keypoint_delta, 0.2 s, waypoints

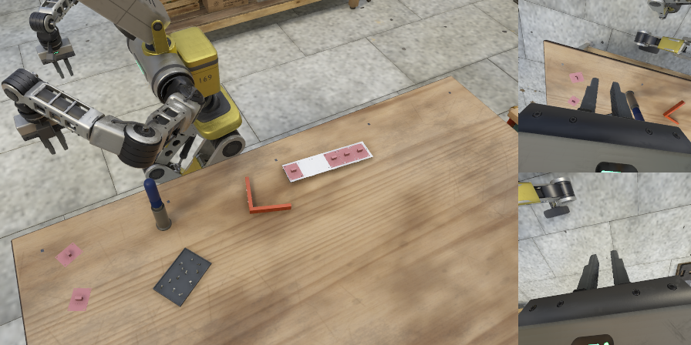R -703 994 1200, 0 100 0, -88 0 -47, 22. L -526 830 706, 0 100 0, 88 0 47, 22. Base. Camera 1876, 0 80 60, 100 0 0

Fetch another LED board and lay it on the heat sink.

R500500497500500500500500500 L505499498500500500500500500 B499500510
